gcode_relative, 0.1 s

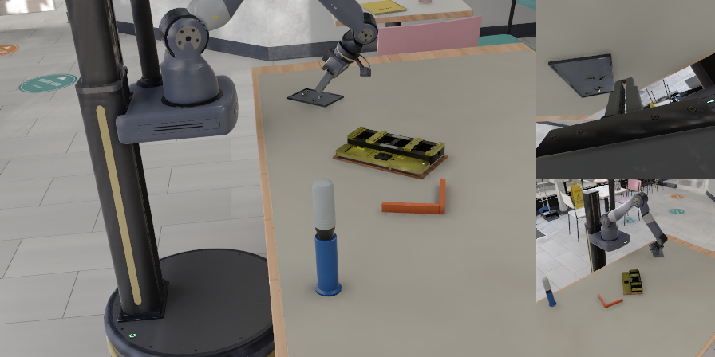R 422 182 66, -55 24 -80, -46 -89 5, 6. Base. Camera 230 -1797 763, 1 90 -44, 100 -5 -8

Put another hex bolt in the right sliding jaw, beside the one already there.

G91 G1 X9.7 Y-19.1 Z3.8 A-1.9 B-2.8 C-1.1 S0.1
